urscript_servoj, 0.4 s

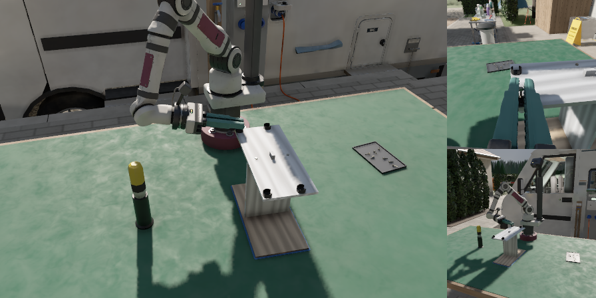R joints 51 38 117 10 118 -14, 271 -40 221, 19 96 -18, 97 -21 -10, 6. Camera 1079 -308 745, -78 22 -58, 27 96 0
servoj([0.8834, 0.6715, 2.0366, 0.1779, 2.0555, -0.2524])
rq_move(236)

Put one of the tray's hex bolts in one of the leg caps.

servoj([0.8834, 0.6773, 2.0361, 0.1803, 2.0505, -0.2537])
rq_move(188)
